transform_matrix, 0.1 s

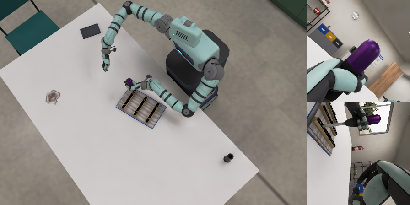R 585 -325 151, 69 8 -72, 28 89 37, 3, tips 14 28 91, 15 50 91, 5 37 62. L 531 -146 188, 26 -96 12, -96 -27 -8, 0, tips 30 -52 87, 16 -29 66, 5 -26 63. Base. Camera 830 636 1909, -19 -29 -94, -76 64 -5
right matrix: -0.672 0.279 0.686 0.585 0.453 0.887 0.084 -0.325 -0.585 0.367 -0.723 0.151; gripper: 0.003; thumb: 0.014 0.028 0.091; index: 0.015 0.050 0.091; middle: 0.005 0.037 0.062
left matrix: -0.106 -0.959 0.262 0.531 0.094 -0.272 -0.958 -0.146 0.990 -0.077 0.119 0.188; gripper: 0.000; thumb: 0.030 -0.052 0.087; index: 0.016 -0.029 0.066; middle: 0.005 -0.026 0.063
base: 0.000 0.000 0.000

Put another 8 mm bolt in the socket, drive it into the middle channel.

left matrix: -0.105 -0.959 0.262 0.531 0.089 -0.271 -0.958 -0.146 0.990 -0.078 0.114 0.188; thumb: 0.028 -0.063 0.080; index: 0.016 -0.037 0.042; middle: 0.004 -0.039 0.045
